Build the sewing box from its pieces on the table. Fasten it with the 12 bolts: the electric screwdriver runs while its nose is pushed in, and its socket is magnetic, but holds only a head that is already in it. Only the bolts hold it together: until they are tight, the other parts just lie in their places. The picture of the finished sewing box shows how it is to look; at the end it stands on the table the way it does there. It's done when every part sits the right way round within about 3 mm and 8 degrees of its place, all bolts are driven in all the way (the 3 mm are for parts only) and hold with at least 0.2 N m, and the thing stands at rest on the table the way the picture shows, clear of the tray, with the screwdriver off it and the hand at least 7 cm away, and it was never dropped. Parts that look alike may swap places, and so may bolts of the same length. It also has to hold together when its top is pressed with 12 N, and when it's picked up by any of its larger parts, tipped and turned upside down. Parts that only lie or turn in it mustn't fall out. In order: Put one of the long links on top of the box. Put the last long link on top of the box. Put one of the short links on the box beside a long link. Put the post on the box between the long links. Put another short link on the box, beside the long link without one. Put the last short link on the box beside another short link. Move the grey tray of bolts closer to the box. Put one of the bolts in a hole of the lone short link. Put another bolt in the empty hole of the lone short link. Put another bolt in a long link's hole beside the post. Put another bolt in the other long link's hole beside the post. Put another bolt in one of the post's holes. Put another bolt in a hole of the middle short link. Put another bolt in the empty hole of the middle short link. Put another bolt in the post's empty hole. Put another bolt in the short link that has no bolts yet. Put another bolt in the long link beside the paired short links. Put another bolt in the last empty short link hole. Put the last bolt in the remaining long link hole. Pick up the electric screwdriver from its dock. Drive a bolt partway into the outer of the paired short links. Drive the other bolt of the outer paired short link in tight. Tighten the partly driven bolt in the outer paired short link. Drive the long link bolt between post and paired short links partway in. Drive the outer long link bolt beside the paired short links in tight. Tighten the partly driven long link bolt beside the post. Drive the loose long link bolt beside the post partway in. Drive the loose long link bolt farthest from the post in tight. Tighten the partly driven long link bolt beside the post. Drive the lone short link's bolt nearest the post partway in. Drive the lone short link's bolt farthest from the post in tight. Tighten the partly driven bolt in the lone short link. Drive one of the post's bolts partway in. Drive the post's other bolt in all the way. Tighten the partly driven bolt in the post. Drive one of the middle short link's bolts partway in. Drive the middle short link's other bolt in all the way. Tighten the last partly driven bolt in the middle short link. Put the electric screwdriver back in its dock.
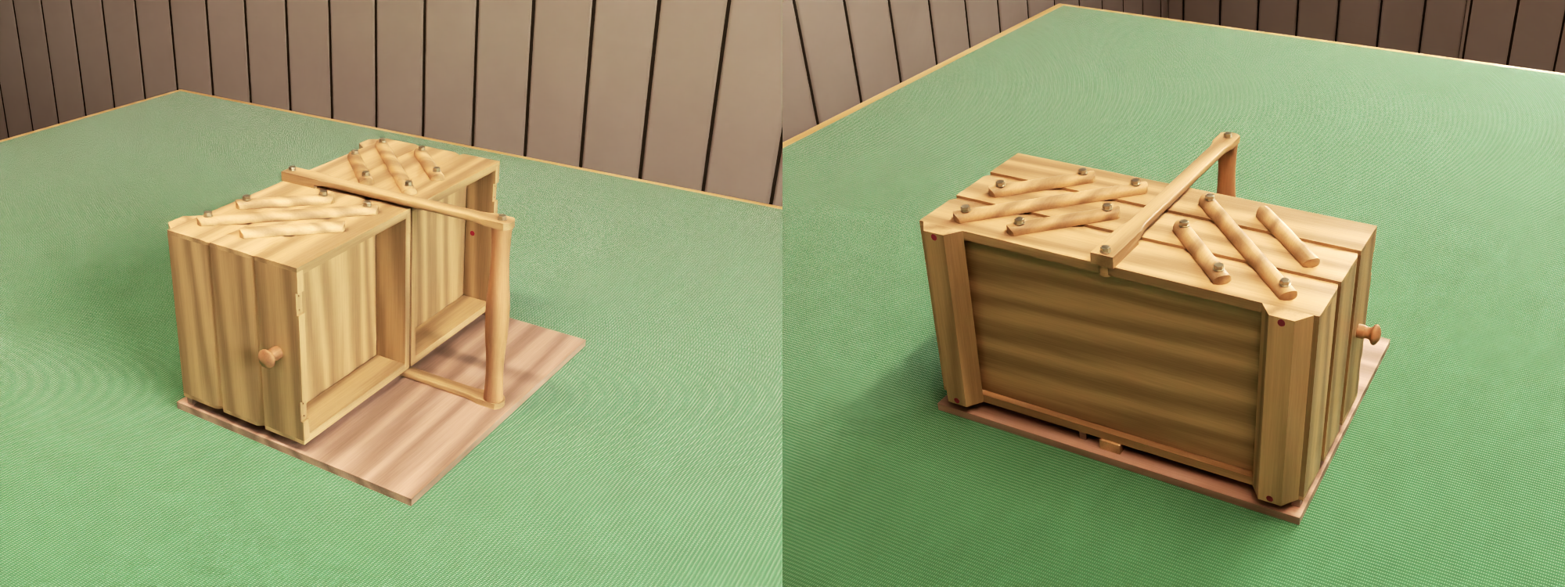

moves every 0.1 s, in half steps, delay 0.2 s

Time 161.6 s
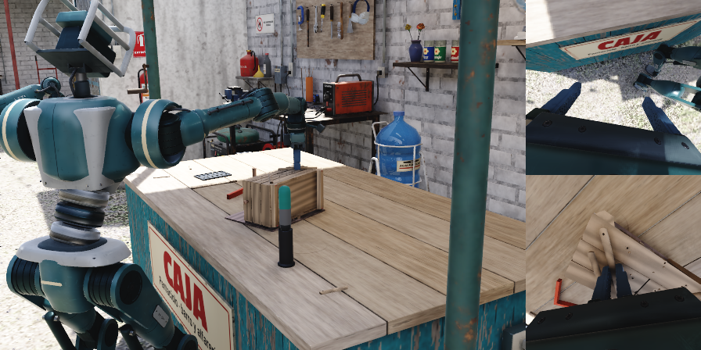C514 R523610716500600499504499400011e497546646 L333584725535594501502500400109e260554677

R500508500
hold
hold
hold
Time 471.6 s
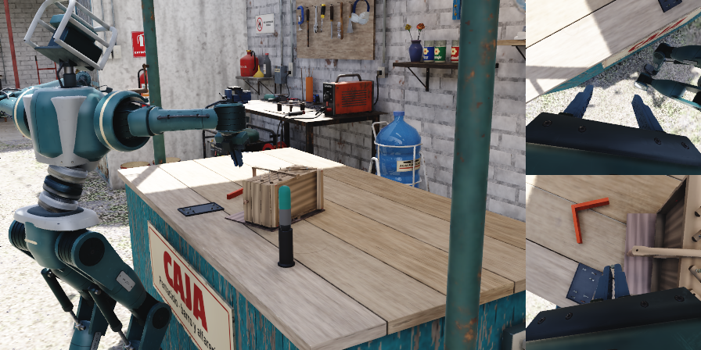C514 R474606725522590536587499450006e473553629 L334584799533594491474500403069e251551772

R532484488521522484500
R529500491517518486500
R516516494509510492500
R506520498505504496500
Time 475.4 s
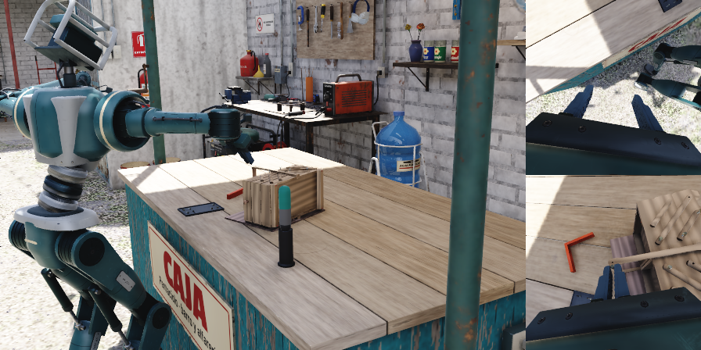C514 R483605722542578547575500434006e471555623 L334584799533594491474500403069e251551772

R507504508
R507504508
R505506506
R501508504e502494506
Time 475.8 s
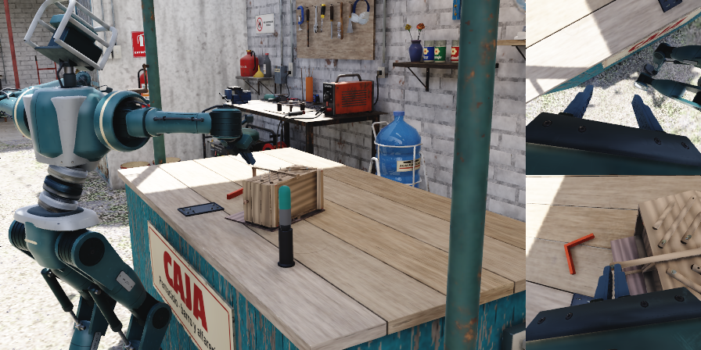C514 R484606724542578547575499434006e472555624 L334584799533594491474500403069e251551772

R498508501
R499508498
R499510498
R500500500
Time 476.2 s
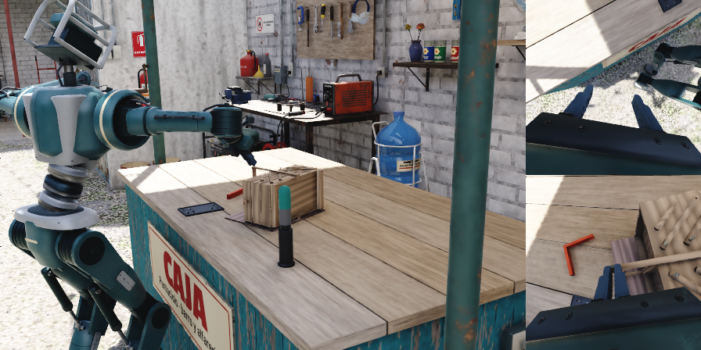C514 R485607725542577547575499434006e472554625 L334584798533594491474500403069e251550772

hold
hold
L500498500
hold
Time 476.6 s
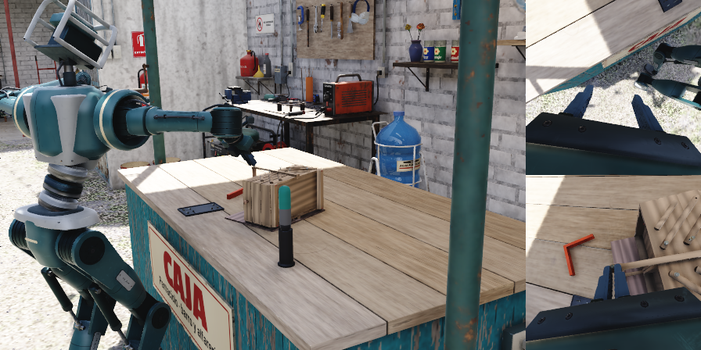C514 R485607725542578547575499434006e472554625 L334584799533594491474500403069e251550771

hold
hold
hold
hold
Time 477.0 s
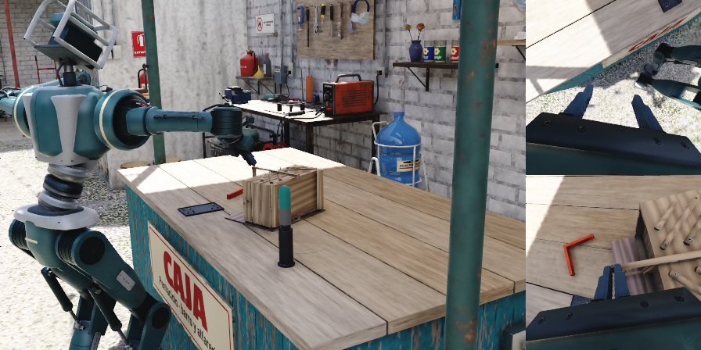C514 R485607725542578547575499434006e472554625 L334584799533594491475500403069e251550772

hold
hold
hold
hold
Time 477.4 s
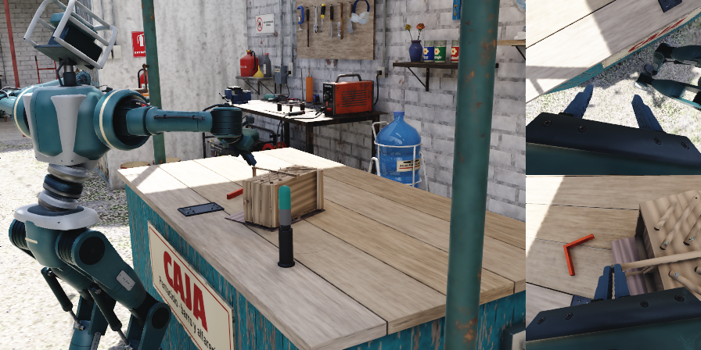C514 R485607725542578547575499434006e472554625 L334584799533594491474500403069e251550772

hold
R499496498
hold
R502496499
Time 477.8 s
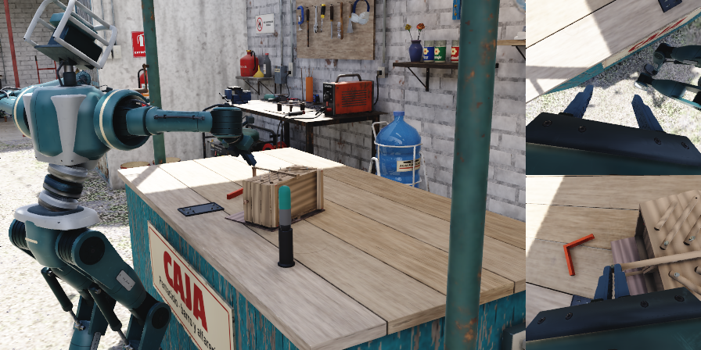C514 R484607725542578547575499434006e472554625 L334584799533594491474500403069e251550772

R502500499
R502502499
R500506500
R500508500
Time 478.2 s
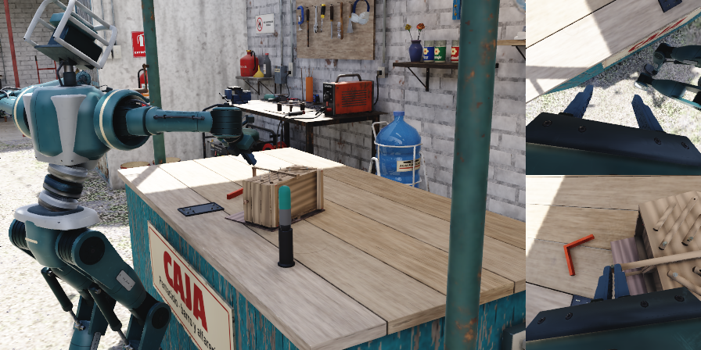C514 R485607725542578547575499434006e472554625 L334584799533594491474500403069e251550772

R500508500
R500508500
R500508500
R500508503
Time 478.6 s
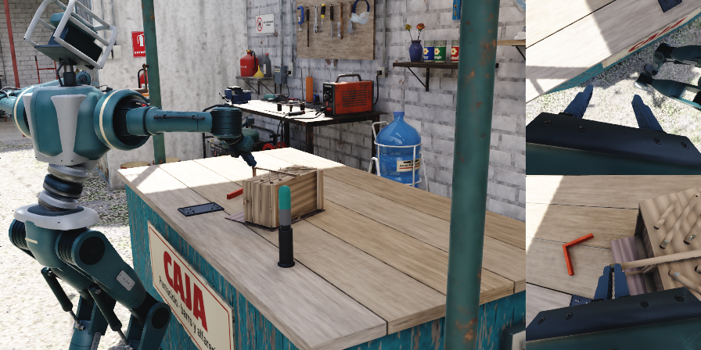C514 R485608725542578547575499434006e472554625 L334584799533594491474500403069e251550772

R500506503
hold
R500500500
hold
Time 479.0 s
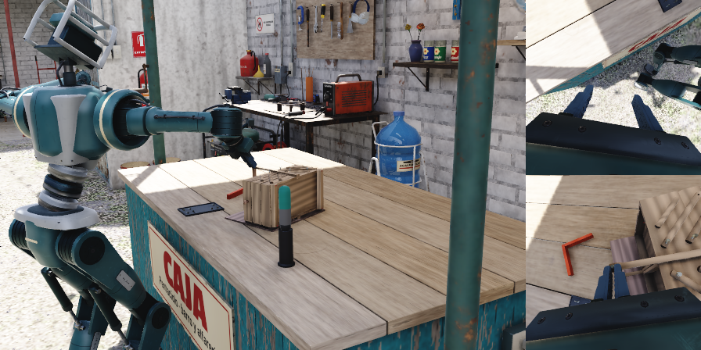C514 R485609725542577547575499434006e472555625 L334584798533594491474500403069e251550772

hold
hold
hold
hold
hold
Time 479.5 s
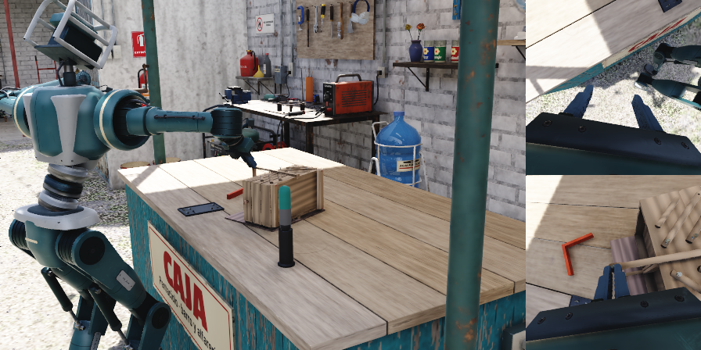C514 R485609725542578547575499434006e472555625 L334584798533594491474500403069e251550772

hold
hold
hold
hold
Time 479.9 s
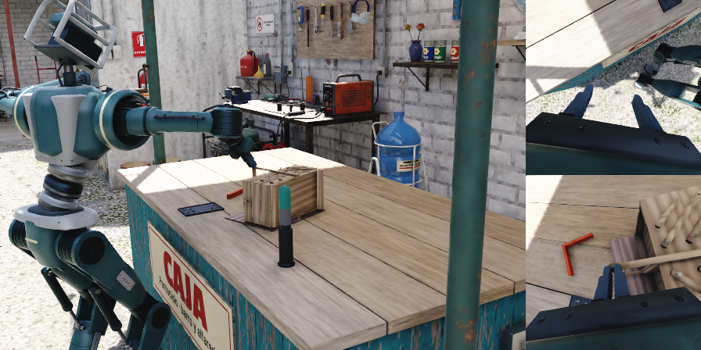C514 R485609725542578547575499434006e472555625 L334584799533594491474500403069e251550772

hold
hold
R500500500500500500514
R500500500500500500506
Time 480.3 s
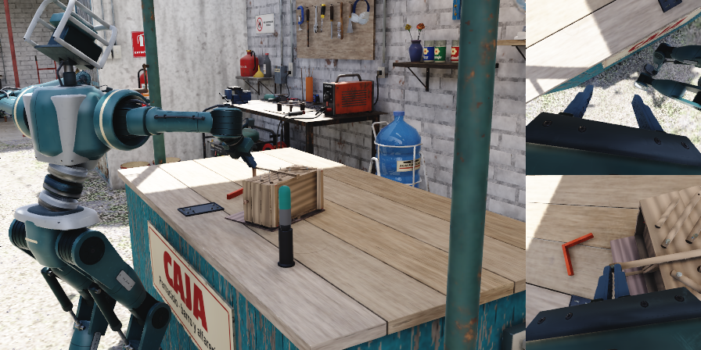C514 R485609725542578547575499434006e472555625 L334584799533594491474500403069e251550772

hold
hold
hold
hold
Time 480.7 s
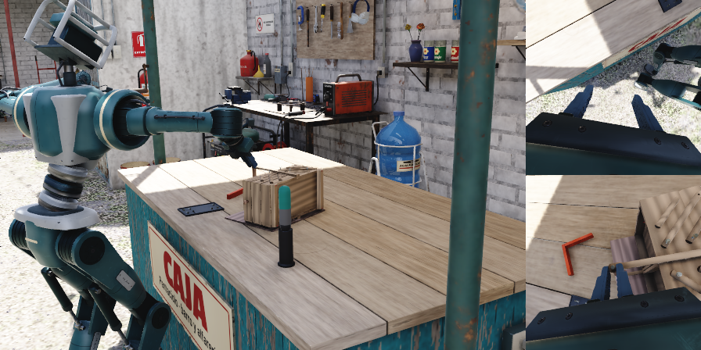C514 R485609725542578547575499434012e472555625 L334584799533594491474500403069e251550772

hold
hold
hold
hold
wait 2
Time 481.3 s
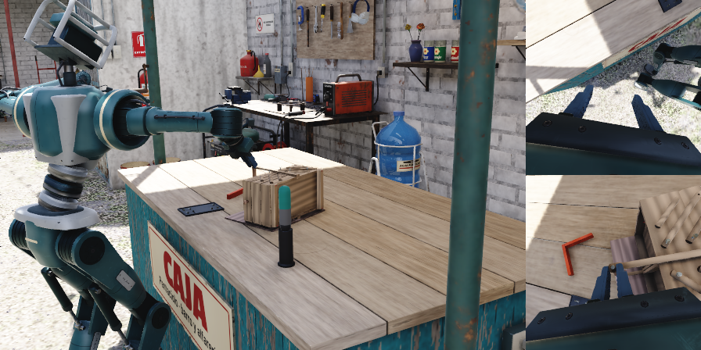C514 R485609725542578547575499434012e472555625 L334584799533594491474500403069e251550772

hold
hold
hold
hold
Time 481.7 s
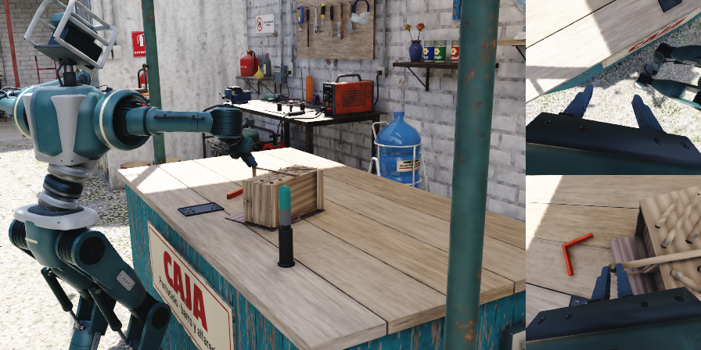C514 R485609725542578547575499434012e472555625 L334584799533594491474500403069e251550772

hold
hold
hold
hold
hold
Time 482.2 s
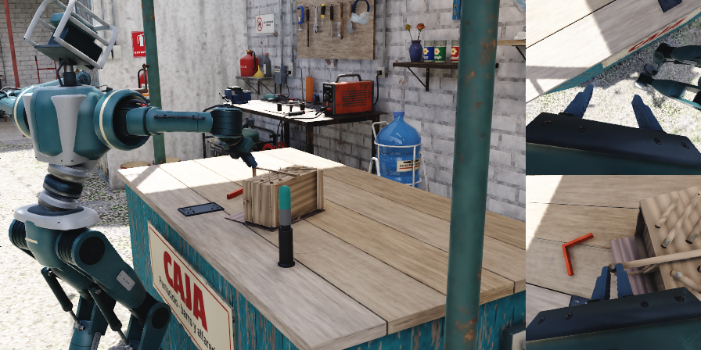C514 R485609725542578547575499434012e472555625 L334584799533594491474500403069e251550772

hold
hold
hold
hold
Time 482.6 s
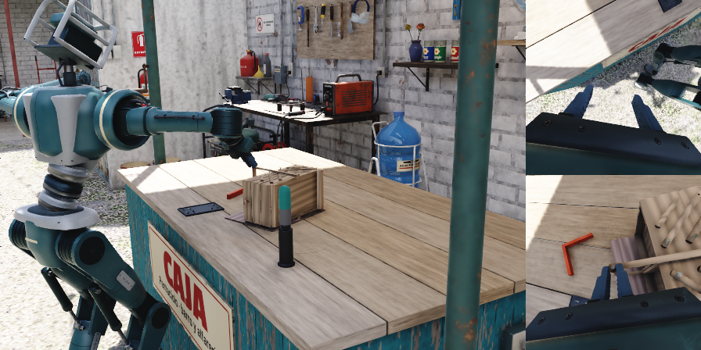C514 R485609725542578547575499434012e472555625 L334584799533594491474500403069e251550772

hold
hold
hold
hold
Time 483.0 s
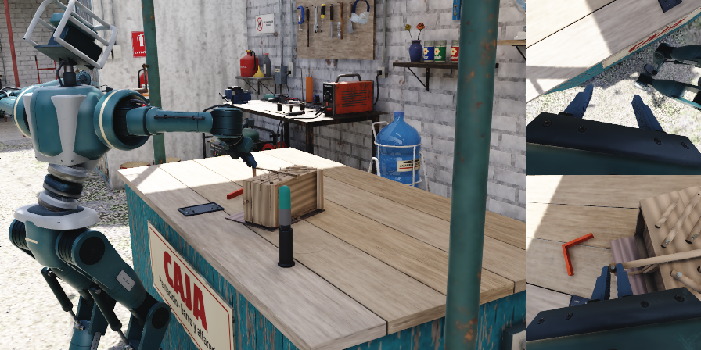C514 R485609725542578547575499434012e472555625 L334584799533594491474500403069e251550772

hold
hold
hold
hold
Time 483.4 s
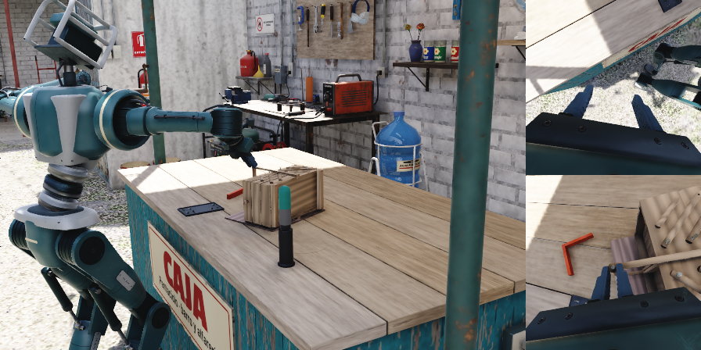C514 R485609725542578547575499434012e472555625 L334584799533594491474500403069e251550772

hold
hold
hold
hold
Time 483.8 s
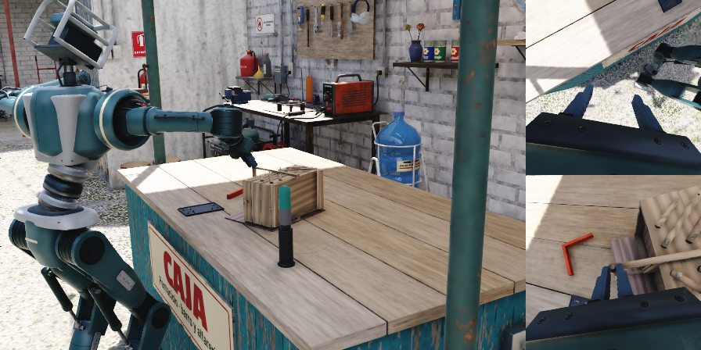C514 R485609725542578547575499434012e472555625 L334584799533594491474500403069e251550772

R499496498
R496486495498502501500
R489480494497506503500
R478486493492516507500
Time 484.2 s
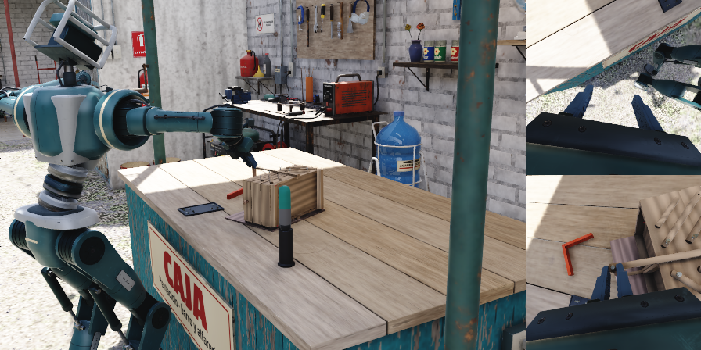C514 R484609725542578547575499434012e472554625 L334584799533594491474500403069e251550772

R468496494491526511500
R465510496488532513500
R463520497486534515500
R465524499488534516500
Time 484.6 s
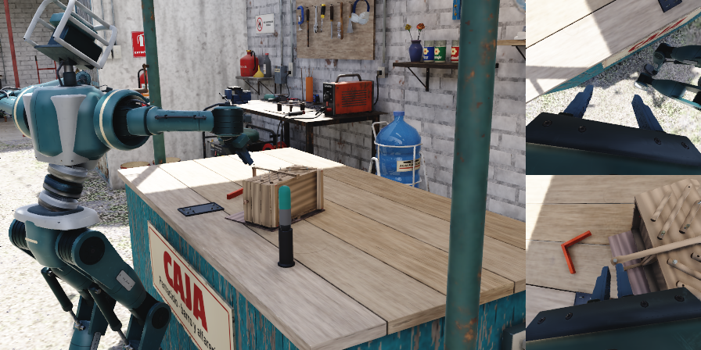C514 R479606724543582537565500424012e474554631 L334584799533594491474500403069e251550772

R463522500489534518500
R465522499490534516500
R463522500492534518500
R463524500493534519500
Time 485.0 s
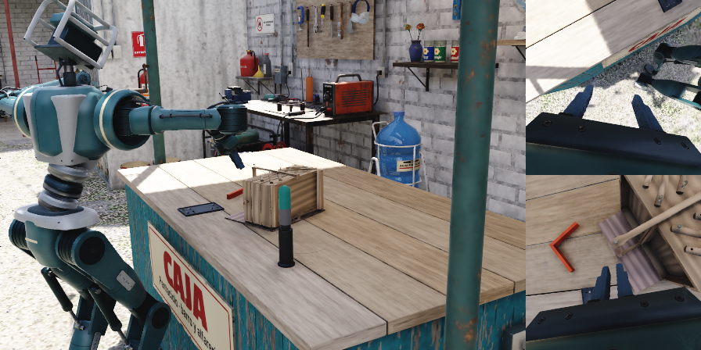C514 R472611724540590519545499411012e476554643 L334584798533594491474500403069e251550772

R462524502493534519500e501502541
R462524502495532518500
R460522503496532520500
R459524501499534520500
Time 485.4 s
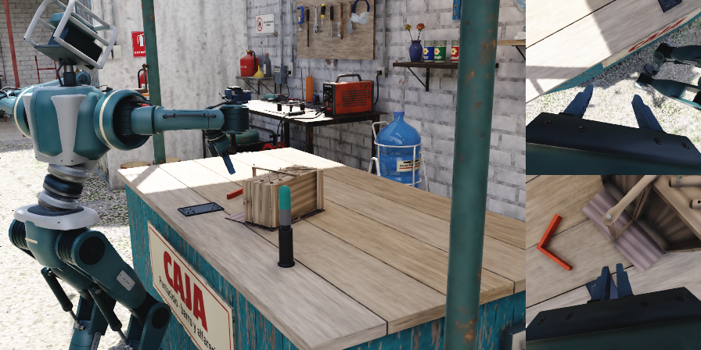C514 R464615725531595506522499402012e476555651 L335584799533594491474500403069e251550772

R459524504499534520500
R460522506500534518500
R460520506501534520500
R460520506503534521500
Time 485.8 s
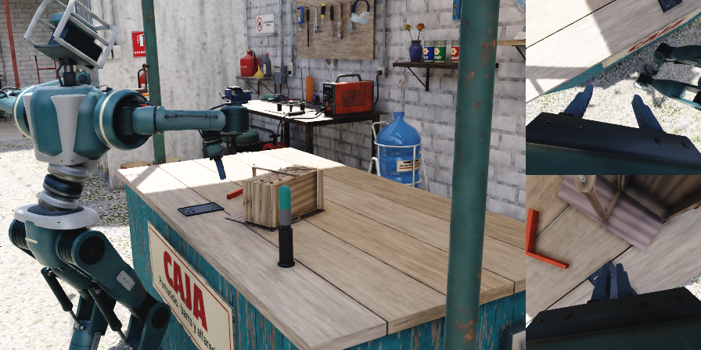C514 R456620726518598498498499400012e476558656 L334584798533594491474500403069e251550772

R460520506504532520500
R460520509506532519500
R458522507506534519500
R458522507506534519500e500510497
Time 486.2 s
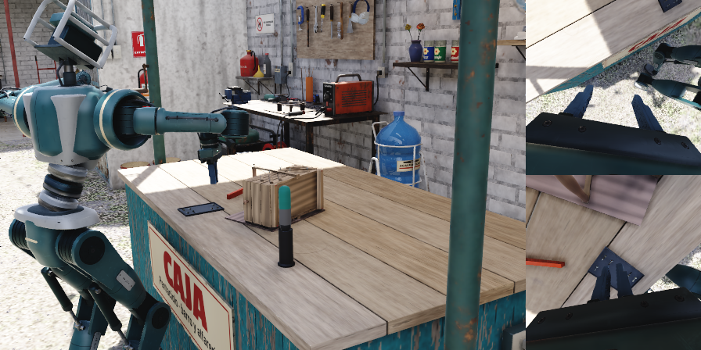C514 R448624727503600498473499404012e475561657 L334584799533594491474500403069e251550772

R461520507507534518500
R463518509510534518500
R463520509512534516500
R460522509512532516500
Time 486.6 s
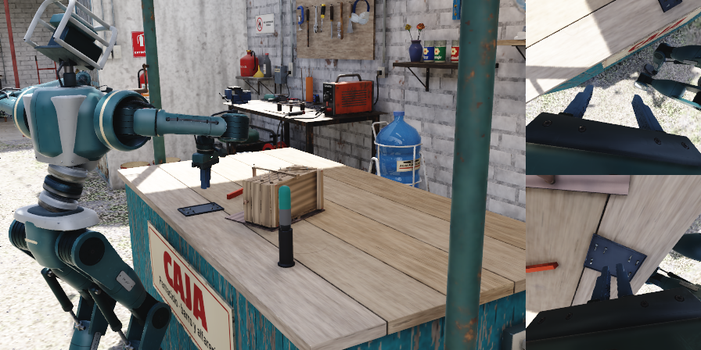C514 R440628729490599504450499413012e475564656 L334584799533594491475500403069e251550772

R460520511512532516500
R462518512513534515500
R467518510513532512500
R471520509512524511500e487552479
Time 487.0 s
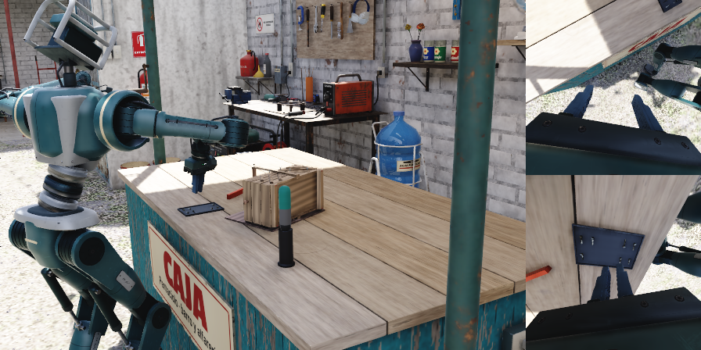C514 R432632731481597516431499427012e475568653 L334584799533594491475500403069e251550772

R478520508509516508500e476584473
R481520506507512505500e461608470
R489522502505512503500e454604469
R494526500504510502500
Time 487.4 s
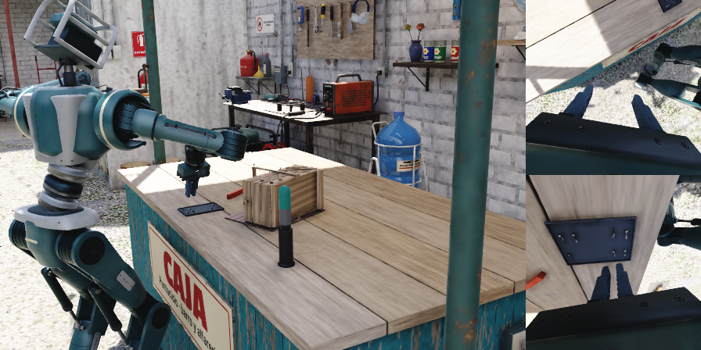C514 R427636733478594526420499440012e470584648 L335584798533594491474500403069e251550772

R500526500501506502500
R501514502
hold
hold
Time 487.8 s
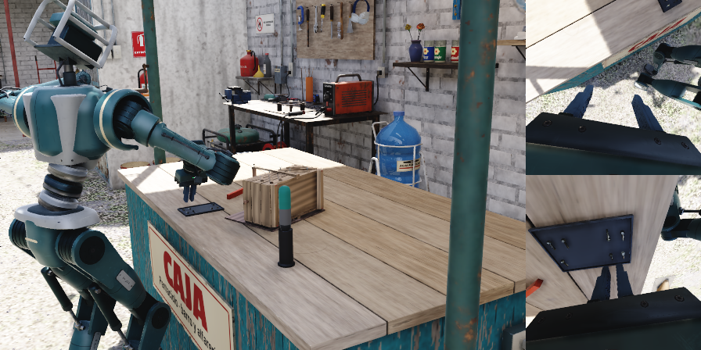C514 R426641733479593530417499444012e466592646 L334584798533594491474500403069e251550771

hold
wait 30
R500502500504500502500
R500504500510502505500
R500508500518502511500
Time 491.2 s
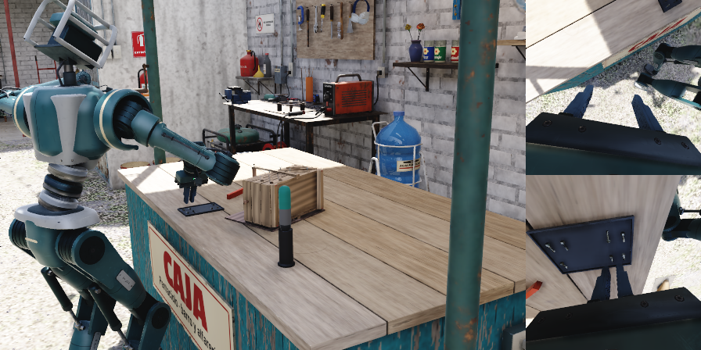C514 R426641733478593530417499444012e466592645 L334584799533594491474500403069e251550771

R500510500524502516500
R502512499528504520500
R503510497530504519500
R503510497526502517500
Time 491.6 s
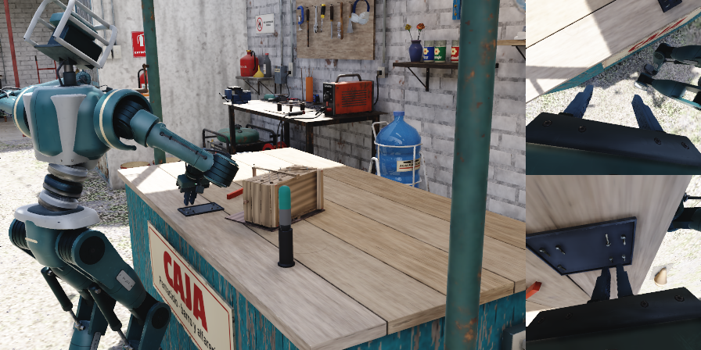C514 R426643733470584545416499446012e465591635 L334584798533594491474500403069e251550771

R503510500518502511500
R503512500511502506500
R502512499
R500510497
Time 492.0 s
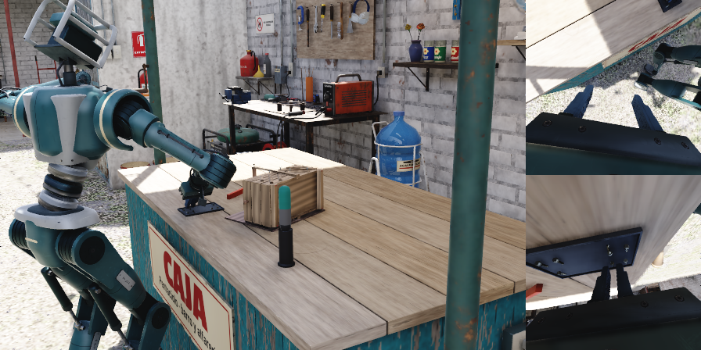C514 R427645733464574557415499447012e464590629 L334584799533594491474500403069e251550771

hold
hold
R500504500499500498488
hold
hold
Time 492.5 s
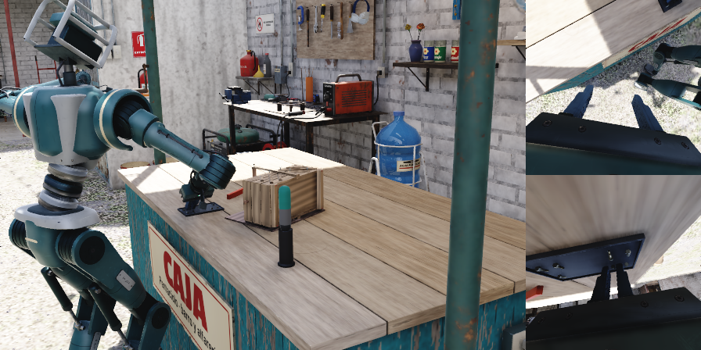C514 R427646732463573557415499447012e464590628 L334584799533594491474500403069e251550771

hold
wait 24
R500502500
R500492500
R500478500
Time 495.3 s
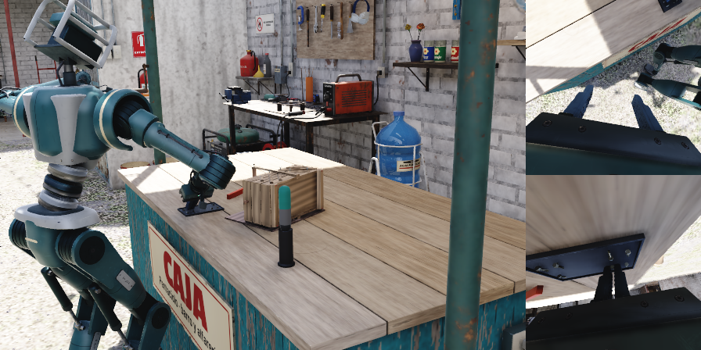C514 R427646732464574557415499447006e464590628 L334584798533594491474500403069e251550771

R506452498496498498500
R516434491492494497500
R531422484486490491500
R543418479480486486500
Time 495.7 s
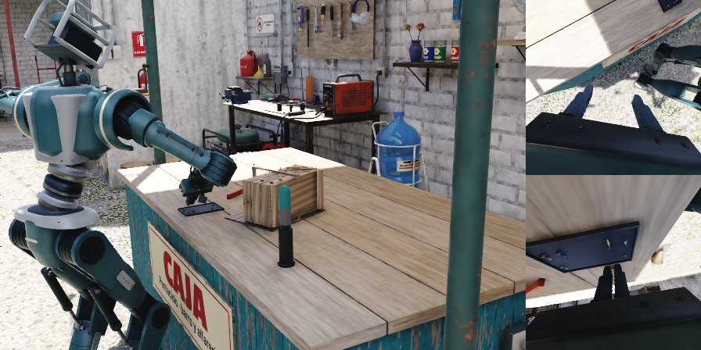C514 R429637732464576554416499446006e466586628 L334584799533594491474500403069e251550771

R550412478477484483500
R554410480477482483500
R555408478477482483500
R555412478477482480500
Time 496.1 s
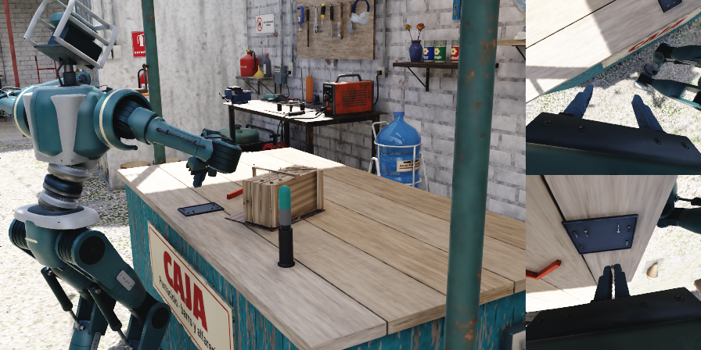C514 R438620727468587539422499437006e470577630 L334584799533594491474500403069e251550772

R557422477476482479500
R559440473477482477500
R562464470476480476500
R562482470478480474500
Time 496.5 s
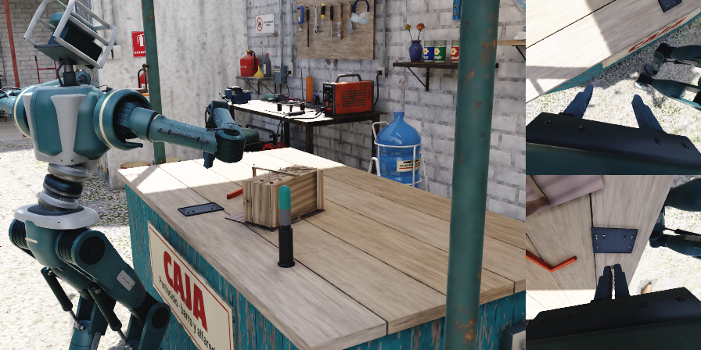C514 R450604722478595520431499428006e473571637 L334584799533594491474500403069e251550772

R562496470478482474500
R563500469479482473500
R563500472481480472500
R563498472482480470500e504474499
